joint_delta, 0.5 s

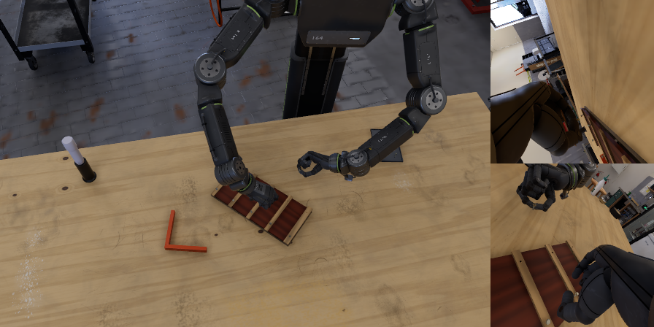R joints 68 41 -94 60 126 -55 -84, 563 -230 82, -1 1 -100, 12 99 1, 12, tips 14 22 90, 14 56 92, 5 36 62, -8 34 55, -18 33 50. L joints 43 19 -79 72 -53 46 8, 438 -108 61, 40 -81 -42, 90 42 5, 0, tips 15 -34 90, 16 -45 92, 6 -37 59, -8 -34 53, -18 -33 47. Torso joints 777. Base. Camera 1156 -281 1200, -55 -1 -84, -2 100 1

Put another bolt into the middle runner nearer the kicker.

R496499504491505495490500t500500500i501501500m500500500r500500500l500500500 L502494498495498498503500t500498499i500501500m500500500r500500500l500500500 B508461524
